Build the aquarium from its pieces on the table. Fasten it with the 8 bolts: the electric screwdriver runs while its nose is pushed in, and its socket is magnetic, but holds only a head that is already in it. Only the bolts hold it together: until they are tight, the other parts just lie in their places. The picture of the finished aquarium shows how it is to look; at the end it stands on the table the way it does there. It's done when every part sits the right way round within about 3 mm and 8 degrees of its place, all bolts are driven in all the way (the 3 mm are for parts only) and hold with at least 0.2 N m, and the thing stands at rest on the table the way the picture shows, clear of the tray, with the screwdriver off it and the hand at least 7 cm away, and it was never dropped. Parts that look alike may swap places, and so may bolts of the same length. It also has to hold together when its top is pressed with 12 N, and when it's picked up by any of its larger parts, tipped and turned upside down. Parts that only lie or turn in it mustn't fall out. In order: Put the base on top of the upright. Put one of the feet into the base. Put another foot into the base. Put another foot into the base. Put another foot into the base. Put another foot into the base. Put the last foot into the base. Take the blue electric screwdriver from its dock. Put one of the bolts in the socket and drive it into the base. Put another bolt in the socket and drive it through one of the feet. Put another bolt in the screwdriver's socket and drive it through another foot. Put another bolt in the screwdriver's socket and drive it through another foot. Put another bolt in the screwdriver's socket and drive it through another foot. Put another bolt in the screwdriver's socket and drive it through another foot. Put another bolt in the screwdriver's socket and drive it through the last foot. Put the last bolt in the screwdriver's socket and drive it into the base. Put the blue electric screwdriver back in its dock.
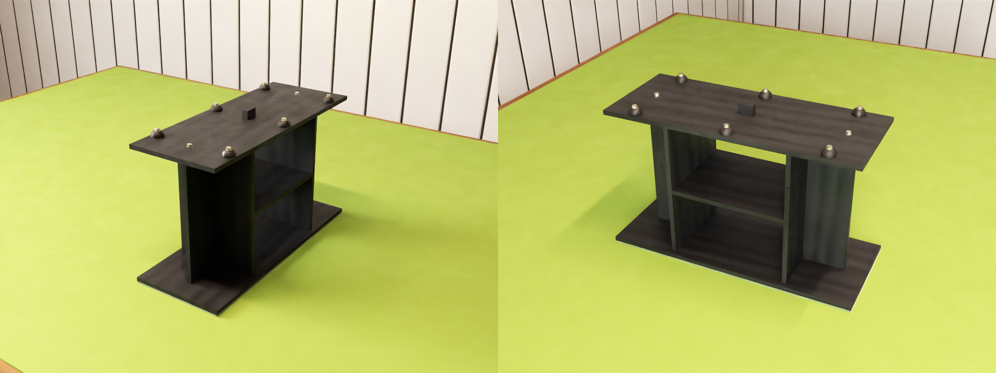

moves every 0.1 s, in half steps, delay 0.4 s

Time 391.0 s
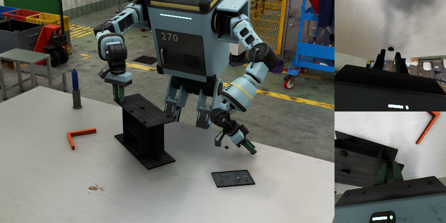C525 R451694689500600500414500551016e431642763 L595738661571571500500500600028e602645692

L500504500
L500504500
L500504498
L500504498
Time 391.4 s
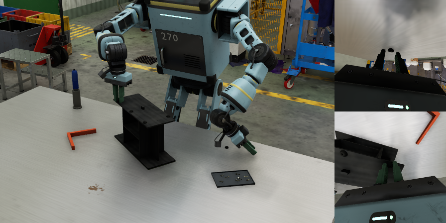C525 R451694689500600500414500551016e431642763 L595739661571571500500500600028e601646692

L500504500
L500504500
L500500500
hold
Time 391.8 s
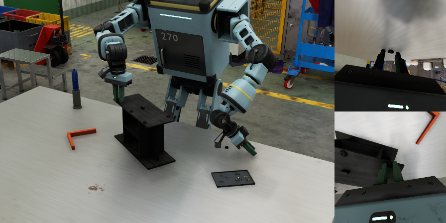C525 R451694689500600500414500551016e431642763 L595740660571571500501500600028e601646692

hold
hold
hold
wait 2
L500498500
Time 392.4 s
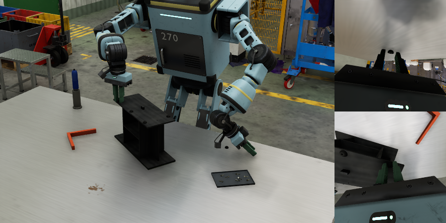C525 R451694689500600500414500551016e431642763 L595740660571571500501500600028e601647692

L500496500500500500497
hold
L500498500500500500497
L500500500
L500500500500500500497
hold
L500500500500500500497
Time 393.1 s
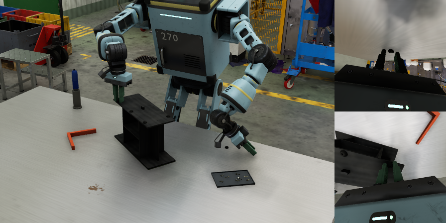C525 R451694689500600500414500551016e431642763 L595739660571571500500500600022e601646692

hold
L500500500500500500497
hold
hold
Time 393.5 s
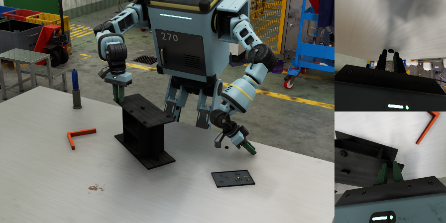C525 R451694689500600500414500551016e431642763 L595739660571571500500500600016e601646692

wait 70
R500500500500500500508
hold
hold
hold
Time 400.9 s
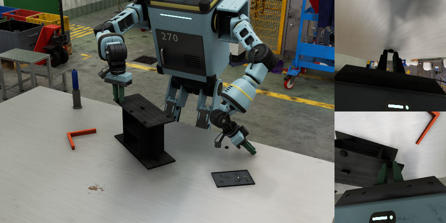C525 R451694689500600500414500551016e431642763 L595739660571571500500500600016e601646692

R500496500 L500498500
R500478500 L500478500
R503456504497500496500 L498456500500500502500
R510438520487500478504 L479440508500502510500
R516430540478500460500 L457436519500506520500
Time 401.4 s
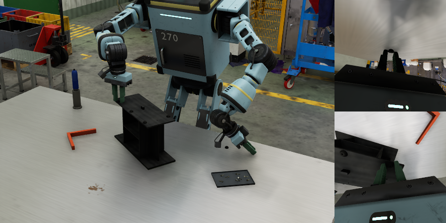C525 R451694689500600500414500551024e431641763 L595739660571571500500500600016e601646692

R518430558468500443500 L434440527502508530500
R524432567462500432497e403560615 L421450532503510536500e535464509
R527434572459500429500 L413456534504512540500
R529430576457500427500 L407456535505512544500
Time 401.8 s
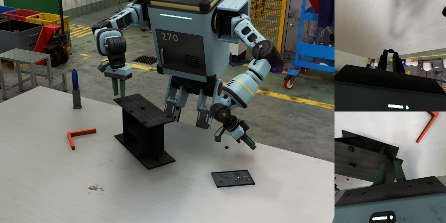C525 R453684691510599494414512550028e421641770 L592730661567575499502500600016e608639693

R531430575456500425500 L407458537505510544500
R537432572456498423500 L407456537507510544500
R537456544469500445500 L405456537509512543500e514482507
R536486509484500473500 L404454538509512545500
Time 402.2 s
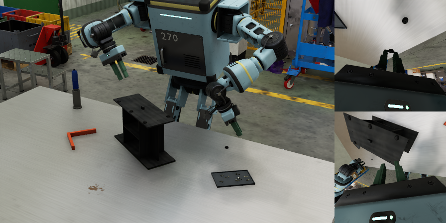C525 R457671704549582471429557542025e406651789 L577720667547588496509500600016e614634694

R533500489 L403452536509512545500
R520510488 L404456540513512544500
R507504493 L402450540513512544500
R502502498 L402448540513512542500e493496495
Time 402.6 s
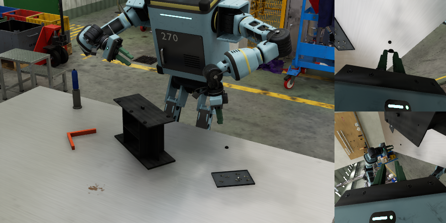C525 R465657718580537452468593518025e404669812 L554709677512599498519500598016e619629697

L404450542513512542500
L406450541515512544500
L406448541517512544500
L406448541516512542500e475508489
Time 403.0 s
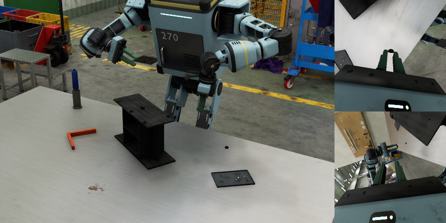C525 R469659716581535452470594517025e406671810 L533698685480598506528500596016e618629696

L404446542516512542500
L406442541518512541500
L409442543520512541500
L410442540520512541500e458530486
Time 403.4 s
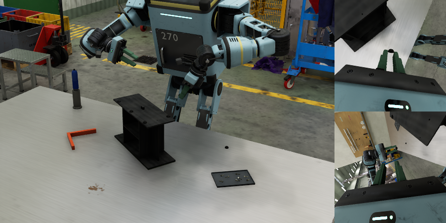C525 R469659716581535452470594517025e405671810 L516688693455588517536500593016e616630695

L413444542520510539500
L413444542519510535500
L428452537513508526500e447522492
L450474526
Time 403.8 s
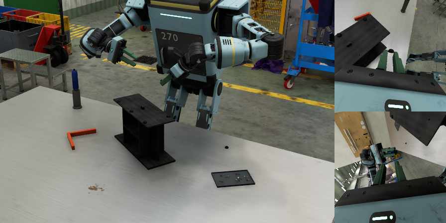C525 R469659716581535452470594517025e405671810 L495676702434567533544499590016e608634692

L471486516501500504500
L484496511
L493498505
hold
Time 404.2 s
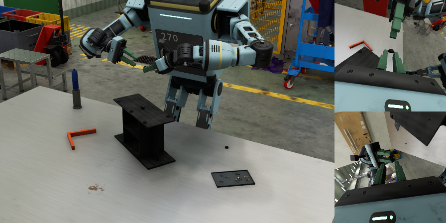C525 R469659716581535452470594517025e405671810 L476664711423544546551500586016e595640689

hold
hold
hold
L500500500
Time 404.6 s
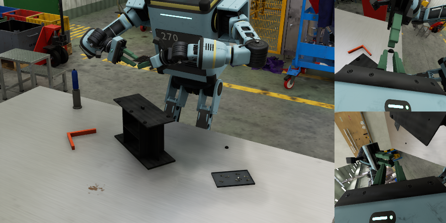C525 R469659716581535452470594517025e405671810 L473663713422543546551500586016e593640689

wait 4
R502500500
R507504496
R513506493
R515508491
R515506491
R511504492
R507504495
hold
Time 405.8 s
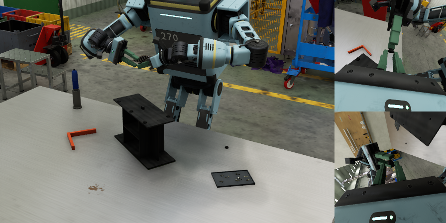C525 R471660715581535452470594517025e406672808 L473663713422543546551500586016e593640689

R504502499
R502500500500500498497
hold
R500500500500500500497
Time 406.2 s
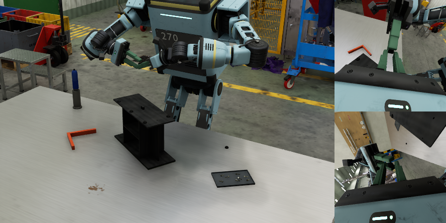C525 R473660713581535452470594517025e407672807 L473663713422543546551500586016e593640689

hold
R500500500500500500497
hold
R500500500500500500497
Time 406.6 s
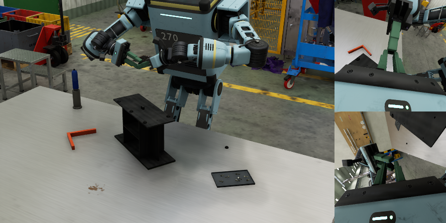C525 R473661713581534452471594517022e408673807 L473663713422543546551500586016e593640689

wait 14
L500500500500500500512
hold
hold
hold
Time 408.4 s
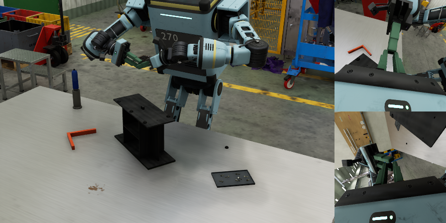C525 R473661713581534452470594517016e407672807 L473663713422543546551500586016e593640689

R493498504 L507504496
R478492513503500504500 L524510487
R474502511509500516500 L546520474500496498500
R487526495522500540500 L564534465496486493500
R502548477534500558500 L577550456493476485500e577476517
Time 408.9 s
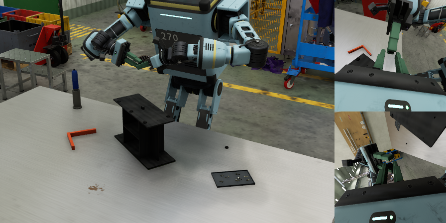C525 R473661713581534452470594517016e407672807 L473663713422543546551500586028e593640689

R512556469539500564500 L581558455489466478500
R514558469540502565500e529422392 L581564455490458471500
R514554469538502566500 L580562460492456469500
R512554469538500568500 L582562461493456467500
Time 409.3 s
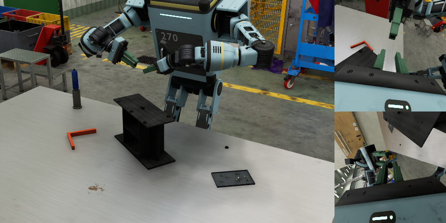C525 R469664714572555457452584527016e404662800 L484669707421547540545500589028e606639692

R513556471540500565500 L582560459497456466500
R509556476533500555500 L583560457500456467500
R505552485522500536500 L584562459502456467500
R503544493510500518500 L584562463504456467500
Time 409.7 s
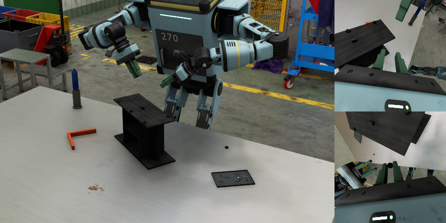C525 R472675707541588476424547545016e410650783 L499680699424563515520500598028e617633696

R500532500 L585562465508454468500
R500520500 L587560464510454469500e514500509
R502512500 L587560466512456469500
R502508500 L587558468515456471500
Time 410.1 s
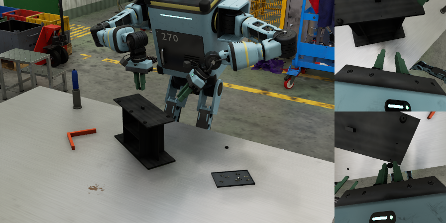C525 R474688702501600500414501551016e429643764 L520695689443582490482500598028e627633701

R500506500 L586558473517456472500
L586558473519456474500
L586558473522456475500
L581560476522458479500
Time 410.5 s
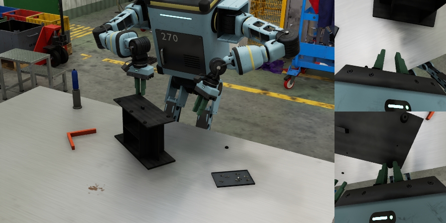C525 R474692702500600500414500551016e429644765 L539708682468593482451500587028e629634703

L573568479523460481500e489510494
L556568483518470486500
L531558490509484492500
L510546498504494497500
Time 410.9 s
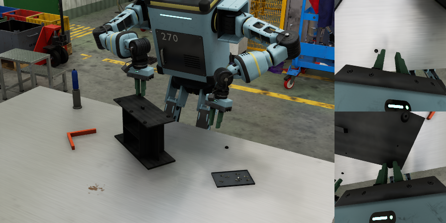C525 R474692702500600500414500551016e429645765 L558721676491599490425500566028e629636704

L502530500
L500520500
L500512500
L500506500
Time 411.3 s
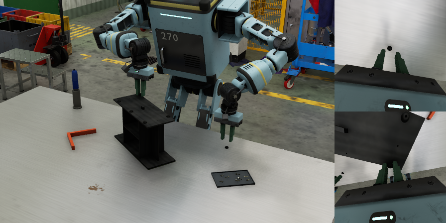C525 R474693702500600500414500551016e429644765 L568734673501600500414501551028e626640702

L500504500
hold
hold
hold
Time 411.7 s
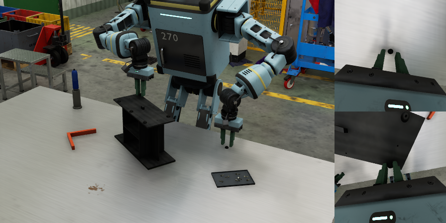C525 R474692702500600500414500551016e429644765 L568738673501600500414500550028e625641701

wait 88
R500504500
R500508500
R500508500
R502506500
hold
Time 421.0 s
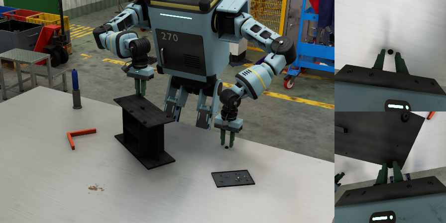C525 R474692702500600500414500551016e429644765 L568739673501600500414500551028e625641701

hold
hold
hold
hold
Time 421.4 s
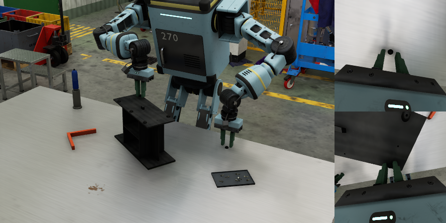C525 R474694702500600500414500551016e430645765 L568739673501600500414500551028e625641701

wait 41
L500502500
L500504500
L500504500
L500504500
L500506500
L500506500
L500506500
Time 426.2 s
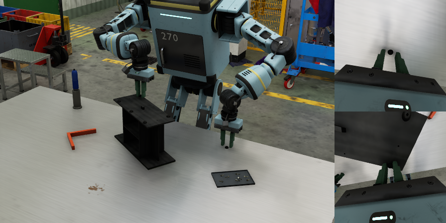C525 R474694702500600500414500551016e430645765 L568739673501600500414500551028e625641701

L500504500
L500504500
L500504500
L500506500
